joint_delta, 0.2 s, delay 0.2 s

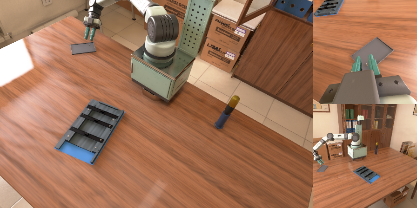R joints 123 87 39 54 -2 80 -129, -15 -553 817, 72 32 -62, 41 -91 0, 24. Camera 781 397 1703, -56 -28 -78, -57 81 12

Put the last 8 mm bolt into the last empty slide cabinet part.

R501502499502501494501508
